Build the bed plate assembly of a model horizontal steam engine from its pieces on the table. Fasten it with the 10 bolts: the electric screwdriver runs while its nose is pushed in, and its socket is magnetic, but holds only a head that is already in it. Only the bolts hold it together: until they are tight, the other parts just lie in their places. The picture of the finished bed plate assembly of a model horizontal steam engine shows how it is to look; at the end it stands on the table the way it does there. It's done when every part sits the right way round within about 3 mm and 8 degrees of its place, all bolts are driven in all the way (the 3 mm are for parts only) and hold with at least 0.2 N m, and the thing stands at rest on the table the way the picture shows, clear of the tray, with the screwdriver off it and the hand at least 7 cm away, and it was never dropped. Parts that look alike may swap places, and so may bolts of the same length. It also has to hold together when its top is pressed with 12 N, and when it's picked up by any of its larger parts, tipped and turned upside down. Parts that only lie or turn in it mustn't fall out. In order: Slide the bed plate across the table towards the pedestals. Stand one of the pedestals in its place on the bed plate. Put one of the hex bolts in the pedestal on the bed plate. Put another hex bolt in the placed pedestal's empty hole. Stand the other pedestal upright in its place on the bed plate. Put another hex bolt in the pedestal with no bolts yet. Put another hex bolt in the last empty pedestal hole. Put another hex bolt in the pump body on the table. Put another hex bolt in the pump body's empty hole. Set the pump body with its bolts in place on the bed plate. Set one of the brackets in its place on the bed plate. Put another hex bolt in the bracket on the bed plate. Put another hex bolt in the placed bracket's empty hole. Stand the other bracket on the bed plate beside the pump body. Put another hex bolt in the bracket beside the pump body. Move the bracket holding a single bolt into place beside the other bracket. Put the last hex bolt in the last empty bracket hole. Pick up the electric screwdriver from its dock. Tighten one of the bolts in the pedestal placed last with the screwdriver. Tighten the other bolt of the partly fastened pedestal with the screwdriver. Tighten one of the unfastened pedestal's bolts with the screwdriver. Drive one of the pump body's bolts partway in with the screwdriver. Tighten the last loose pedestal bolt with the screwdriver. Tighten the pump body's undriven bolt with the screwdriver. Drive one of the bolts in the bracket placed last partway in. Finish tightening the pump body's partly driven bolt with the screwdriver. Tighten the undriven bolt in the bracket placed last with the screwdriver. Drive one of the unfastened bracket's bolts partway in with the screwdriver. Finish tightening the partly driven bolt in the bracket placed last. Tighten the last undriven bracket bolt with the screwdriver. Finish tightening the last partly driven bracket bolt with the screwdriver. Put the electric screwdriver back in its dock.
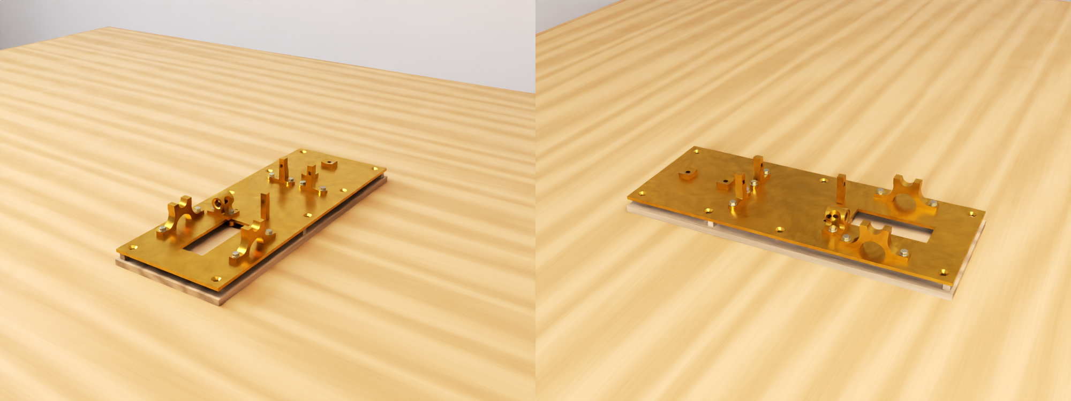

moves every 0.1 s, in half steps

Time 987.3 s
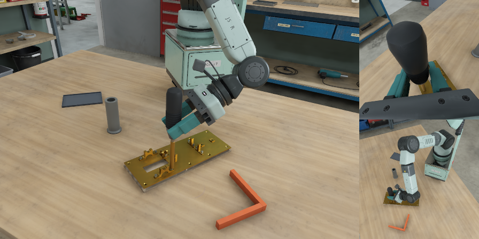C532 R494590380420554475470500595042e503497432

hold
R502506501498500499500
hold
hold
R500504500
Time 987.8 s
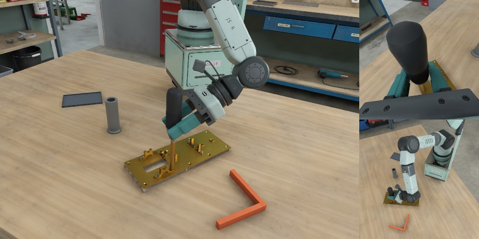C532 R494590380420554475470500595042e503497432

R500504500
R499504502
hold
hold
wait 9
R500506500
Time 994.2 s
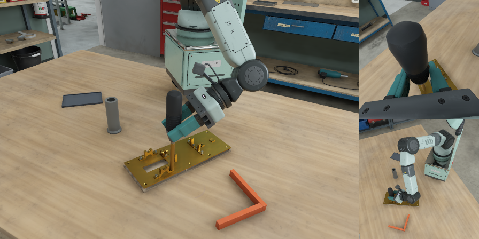C532 R494592380420554474470500595042e503498431

hold
hold
hold
hold
hold
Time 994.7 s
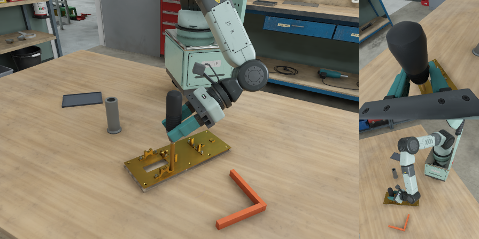C532 R494592380420554474470500595042e503498431

hold
hold
hold
hold
hold
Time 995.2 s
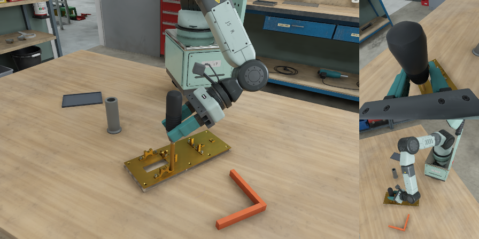C532 R494592380420554474470500595042e503498431

hold
hold
hold
hold
hold
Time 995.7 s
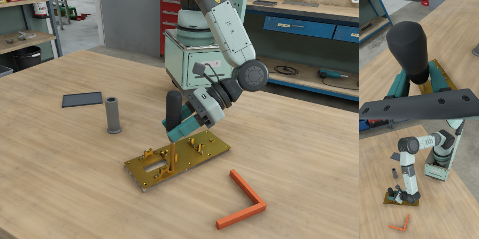C532 R494592380420554474470500595042e503498431

hold
hold
hold
hold
hold
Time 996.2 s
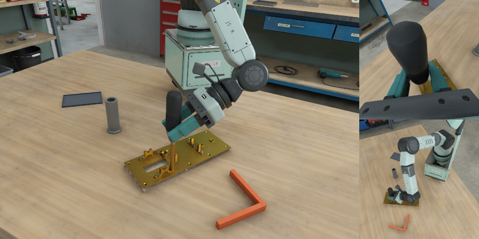C532 R494592380420554474470500595042e503498431

hold
hold
hold
hold
hold
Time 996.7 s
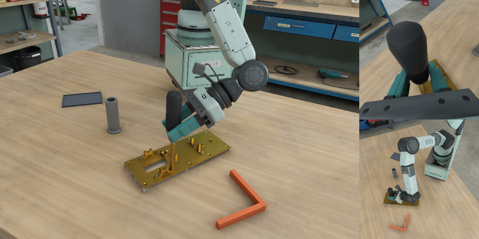C532 R494592380420554474470500595042e503498431

hold
hold
hold
hold
hold
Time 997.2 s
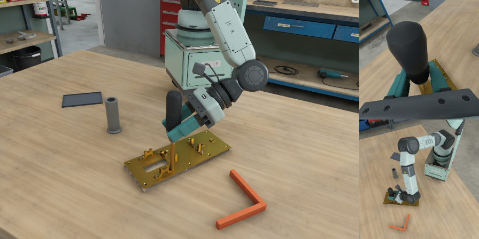C532 R494592380420554474470500595042e503498431

hold
hold
hold
hold
hold
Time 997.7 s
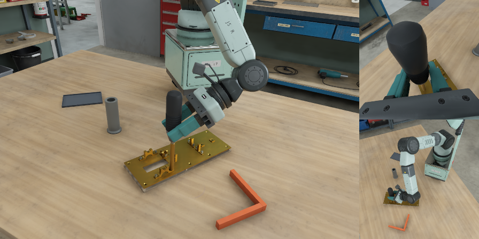C532 R494592380420554474470500595042e503498431

hold
hold
hold
R499506502
R499500502
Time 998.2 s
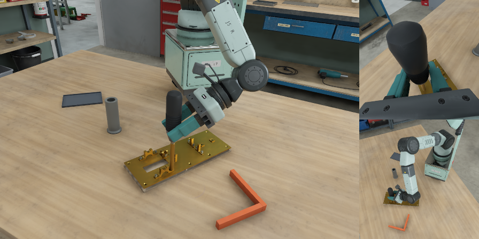C532 R494592380420554474470500595042e503498431

R500490500
R498478499501502498500
R495464496500504500500
R488452490500510500500
R477452484502518501500
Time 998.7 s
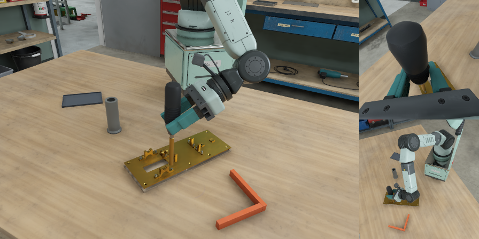C532 R494586380419554476472500596042e502494433

R470456477502524501500
R468464473500528500500
R469482474500528500500
R473498480502524501500
R482512485500516500500
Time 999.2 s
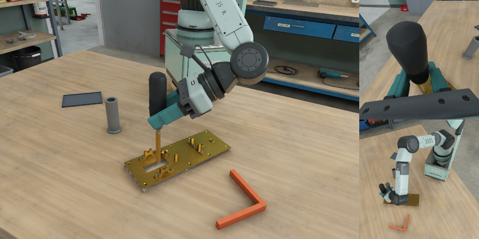C532 R486578374416554496495499600042e502498432

R491520489500508500500
R495520496
R498518499
R500514500
R501510498
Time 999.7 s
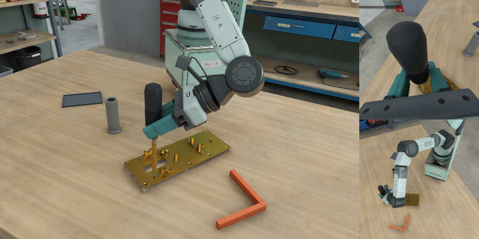C532 R483584372416554501501498600042e503503430

R501508498
R502506501
hold
hold
R500498500500502500500
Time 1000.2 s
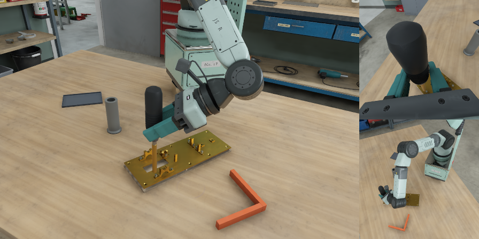C532 R483585372416554501500499600042e503504429

hold
hold
hold
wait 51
R500498500500498500500
R501498498500494500500
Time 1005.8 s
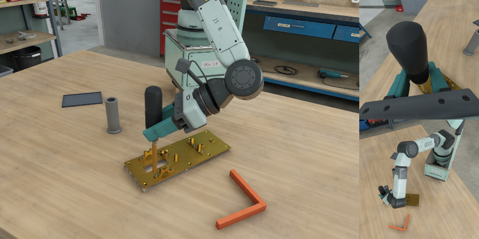C532 R483585372416555501500499600042e503504429

R500498497500488500500
R500498497500482500500
R500496497499476502500
R503498497499472502500
R501498496500472500500
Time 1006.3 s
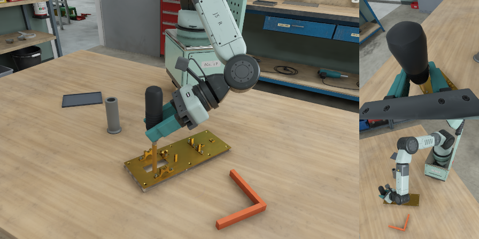C532 R484585371417554484480499598042e501499432

R501498496500472500500
R501498498500476500500
R503498500500482500500
R501498498500488500500
hold
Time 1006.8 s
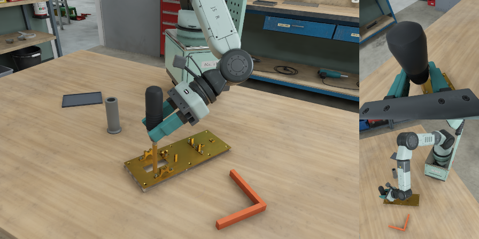C532 R484585370422554470463499593042e499493434

R500498500
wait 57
R502498501
R501498506
R501498508
R501498508
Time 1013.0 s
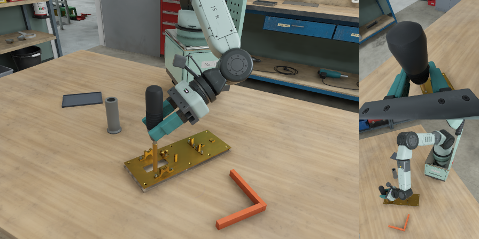C532 R484585371422554470463499593042e499493435

R502500507
R502504504
R502508501
R500510500
R500508500
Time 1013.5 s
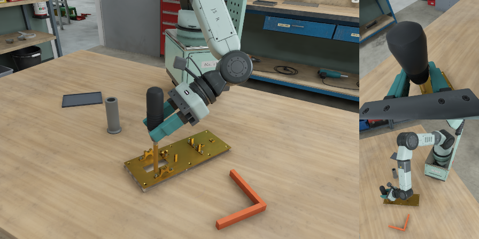C532 R484587372422554470463499593042e499494434

R500506500
R500506500
R500506500
hold
R500500500
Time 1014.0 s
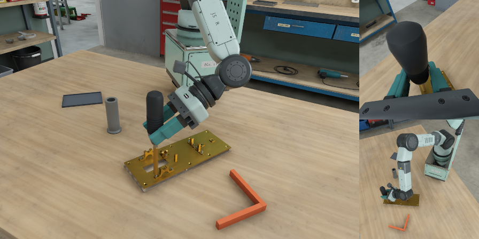C532 R484589372422554470463499593042e499495434

R500502500
hold
R501502498
R502500501
hold
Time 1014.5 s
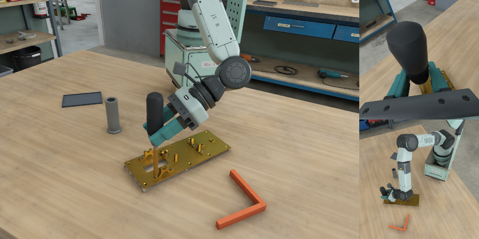C532 R484589372422554470463499593042e499495433

R499500502
hold
hold
hold
hold
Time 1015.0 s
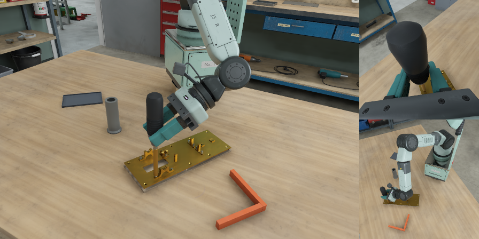C532 R484590372422554469463499593042e499496433

hold
hold
hold
R502502501
R502506501
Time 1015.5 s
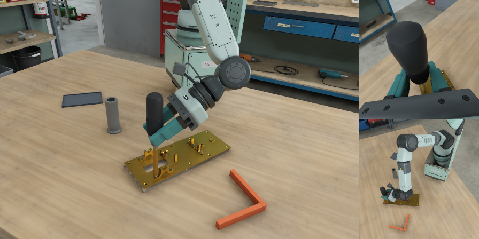C532 R484590372422554469463499593042e499496433

R500510500
hold
hold
R500506503
R500508503
